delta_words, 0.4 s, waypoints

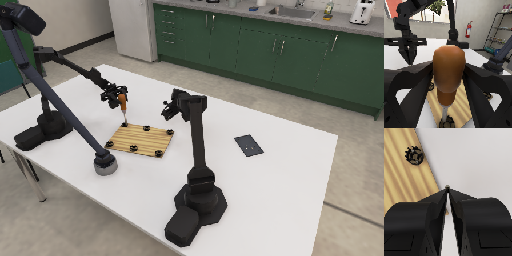R -130 806 1109, -36 91 21, 55 2 84, 2. L -355 700 1120, 68 12 -73, -73 -2 -68, 37. Camera 1633, 0 62 79, 100 0 0

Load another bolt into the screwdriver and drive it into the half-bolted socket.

R left 87 up 1 near 24 tipaway 2 ccw 9 tipleft 4 close 2 L down 1 tipaway 1 close 4
